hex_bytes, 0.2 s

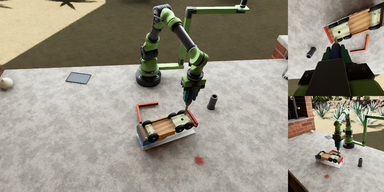R 218 701 677, -1 100 -1, -98 -1 -19, 32. Camera 1685, 0 71 70, 100 -1 0

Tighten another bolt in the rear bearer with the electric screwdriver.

800800800800800800C2B
